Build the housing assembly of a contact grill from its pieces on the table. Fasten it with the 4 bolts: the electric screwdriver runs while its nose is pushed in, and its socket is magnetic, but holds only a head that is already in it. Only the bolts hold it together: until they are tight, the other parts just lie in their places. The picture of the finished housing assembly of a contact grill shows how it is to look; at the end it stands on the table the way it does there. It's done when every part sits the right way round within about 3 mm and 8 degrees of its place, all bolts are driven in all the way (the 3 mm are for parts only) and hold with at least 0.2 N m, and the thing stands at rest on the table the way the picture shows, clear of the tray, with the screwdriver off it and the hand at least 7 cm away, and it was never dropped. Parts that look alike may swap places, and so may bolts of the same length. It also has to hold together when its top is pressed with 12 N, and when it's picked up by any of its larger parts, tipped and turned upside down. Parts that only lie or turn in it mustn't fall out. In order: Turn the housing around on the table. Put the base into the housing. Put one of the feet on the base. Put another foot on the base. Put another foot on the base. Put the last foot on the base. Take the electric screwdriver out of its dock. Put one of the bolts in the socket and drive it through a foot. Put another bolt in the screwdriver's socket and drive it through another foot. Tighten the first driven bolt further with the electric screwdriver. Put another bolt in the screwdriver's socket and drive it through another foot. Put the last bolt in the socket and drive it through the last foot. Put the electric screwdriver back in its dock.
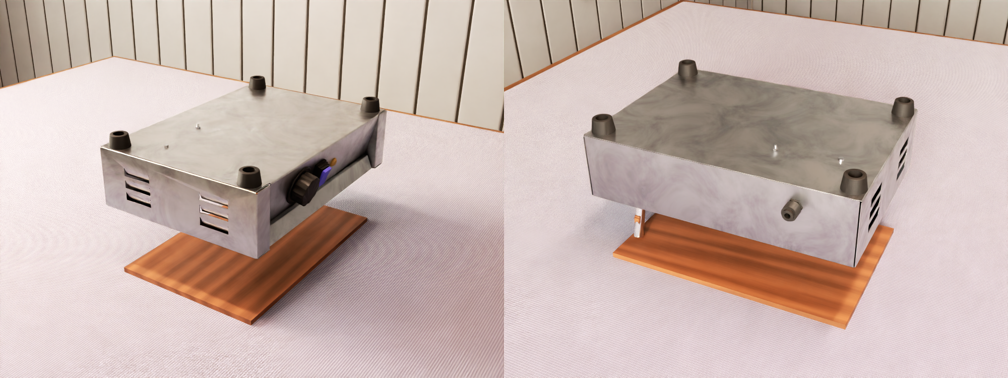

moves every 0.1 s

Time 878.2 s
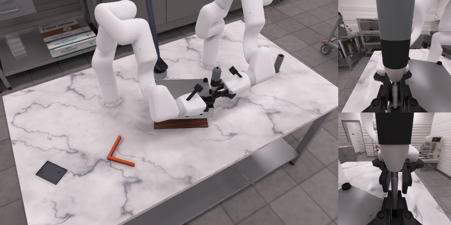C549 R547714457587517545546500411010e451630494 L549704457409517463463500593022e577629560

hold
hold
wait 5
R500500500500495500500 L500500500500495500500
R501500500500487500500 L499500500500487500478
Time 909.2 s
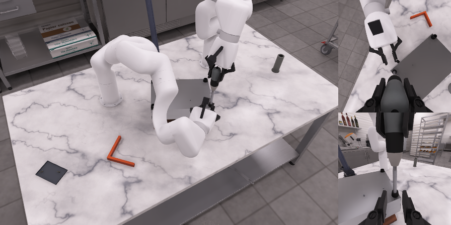C549 R542710443535518592593501464030e471660466 L547680456479594474422500562036e556622579

hold
hold
hold
hold
Le507500500
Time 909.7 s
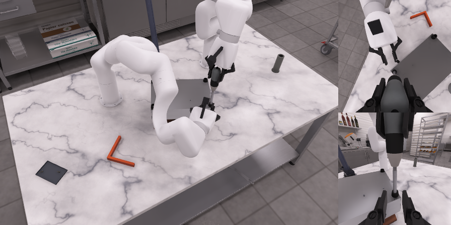C549 R542710443535518592593501464030e471660466 L547680456479594474422500562036e556622579

hold
L501502500
L500505501
L500509501
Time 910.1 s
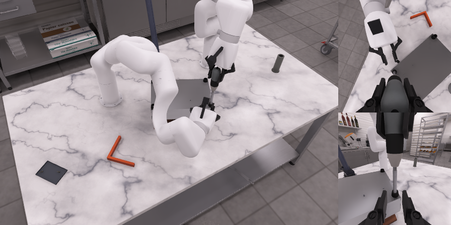C549 R542710443535518592593501464030e471660466 L547680456478594474421499562036e558622579

L500510501
hold
hold
hold
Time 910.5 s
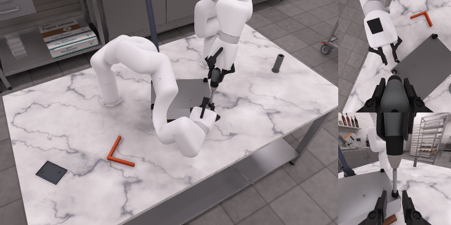C549 R542710443535518592593501464030e471660466 L547681456479594473421500562036e558622580

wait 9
L500506501
hold
hold
hold
hold
hold
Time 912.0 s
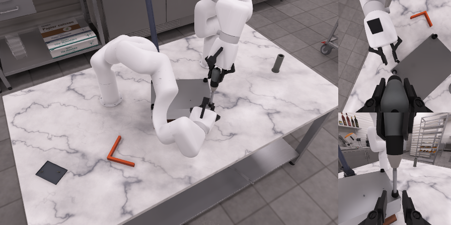C549 R542710443535518592593501464030e471660466 L547681456478594473421500562036e558622580

L500507501501498500500
L501507501501493500500
L501507501500489499500
L500507501500488499500
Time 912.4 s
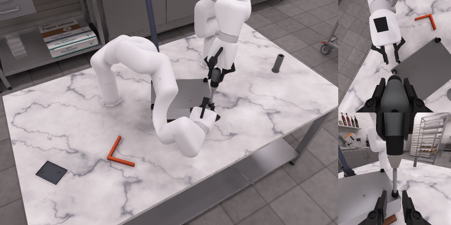C549 R542710443535518592593501464030e471660466 L547681456482594471415500553036e557622581

L501507500501489499500
L501507500501488500500
L501507501500488499500
L501506501500488499500e501500504
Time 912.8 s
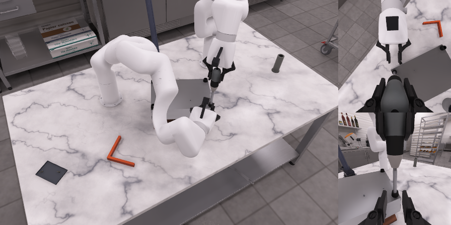C549 R542710443535518592593501464030e471660466 L547681456487594469407500538036e556622582

L501506500500488499500
L502507500501488500500
L501507501500488499500
L501507501500488499500
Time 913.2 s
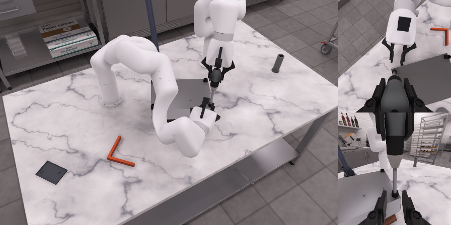C549 R542710443535518592593501464030e471660466 L547681456493594467402500521036e556622583

L501507501500488499500
L501507500501488500500
L501507501500491499500
hold
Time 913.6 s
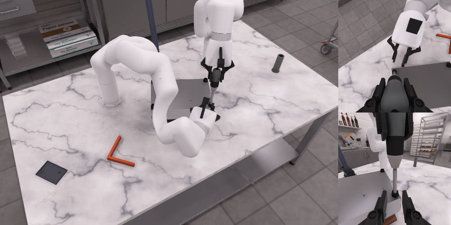C549 R542710443535518592593501464030e471660466 L548681456497594466400500507036e556622583

hold
L501507500501499500500
hold
hold
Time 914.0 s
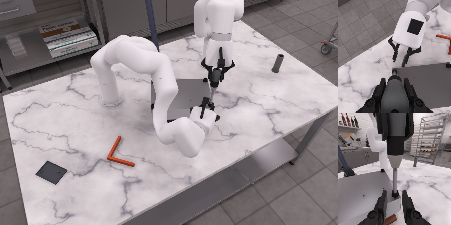C549 R542710443535518592593501464030e471660466 L548681456497594467400499506036e556622583

L500507501500500499500
hold
hold
hold
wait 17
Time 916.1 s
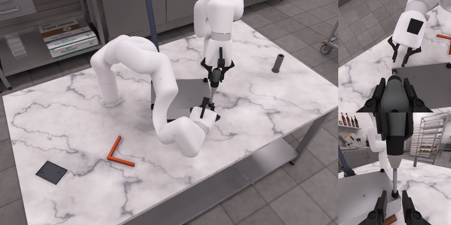C549 R542710443535518592593501464030e471660466 L548681456498594466400500506036e556622583

hold
hold
hold
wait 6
L500506501
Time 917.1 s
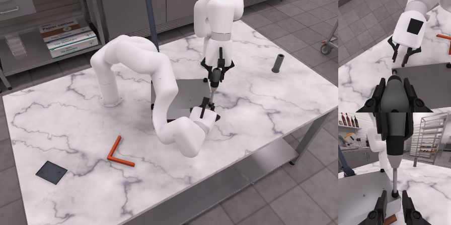C549 R542710443535518592593501464030e471660466 L548681456498594466400500506036e556622583

L500503500
L500501500
L501501500
L501500500
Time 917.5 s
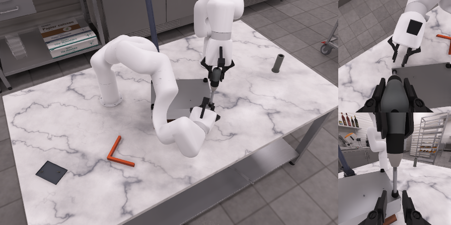C549 R542710443535518592593501464030e471660466 L548680456498594467400500506036e556622583

L501499500
L500498500
hold
L500497500
L500496500
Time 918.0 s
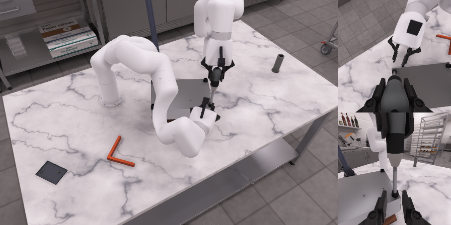C549 R542710443535518592593501464030e471660466 L548680456498594467400500506036e556622583

L500494500
L500491500
L501489500
L501490501
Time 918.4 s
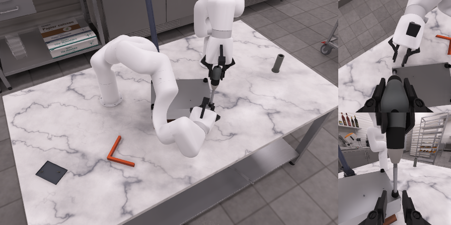C549 R542710443535518592593501464030e471660466 L548677455498594466400500506036e556622583

L500496501
L500495500
L500495500
hold
